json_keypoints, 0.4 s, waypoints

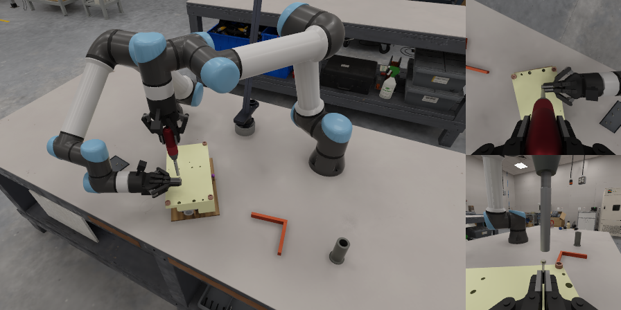R 531 -21 145, -49 87 -7, 87 49 1, 2. L 521 -3 352, 1 0 -100, 43 -90 0, 33. Camera 1020 484 911, -63 -35 -69, -46 89 -2
{"right": {"points": [589.7, -124.9, 153.5, 521.1, -26.2, 145.1, 540.1, -15.4, 145.4]}, "left": {"points": [519.3, -3.7, 472.4, 532.5, -27.5, 352.5, 509.8, 20.8, 352.3]}}

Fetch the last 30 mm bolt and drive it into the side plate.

{"right": {"points": [590.0, -124.9, 153.5, 522.2, -25.7, 145.1, 539.6, -15.8, 145.4]}, "left": {"points": [509.4, 12.3, 465.9, 523.2, -13.3, 347.4, 504.6, 26.3, 344.8]}}
